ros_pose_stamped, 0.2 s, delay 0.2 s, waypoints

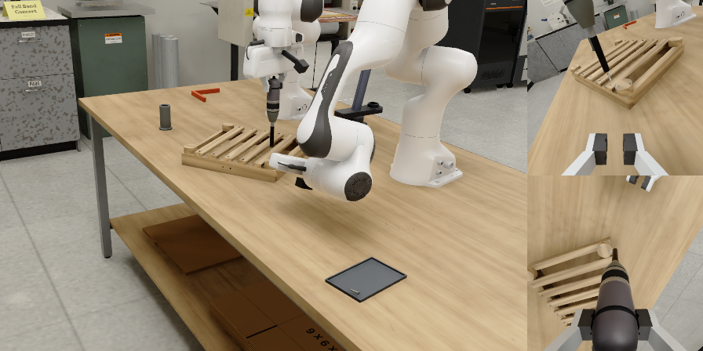R 471 207 286, 0 1 -100, 96 28 0, 35. L 478 342 113, -10 -98 -16, -94 15 -30, 14. Camera 1286 1488 658, -49 -79 -38, -86 52 3
right_pose: {position: {x: 0.4709, y: 0.2075, z: 0.2863}, orientation: {x: -0.600, y: -0.800, z: -0.006, w: 0.004}}
right_gripper: {position: 0.0346}
left_pose: {position: {x: 0.4777, y: 0.3419, z: 0.1131}, orientation: {x: 0.417, y: -0.638, z: 0.503, w: 0.407}}
left_gripper: {position: 0.0136}

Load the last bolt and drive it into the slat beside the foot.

right_pose: {position: {x: 0.4786, y: 0.1583, z: 0.2623}, orientation: {x: -0.705, y: -0.709, z: -0.004, w: 0.007}}
right_gripper: {position: 0.0000}
left_pose: {position: {x: 0.5072, y: 0.4292, z: 0.1031}, orientation: {x: 0.247, y: -0.817, z: 0.480, w: 0.201}}
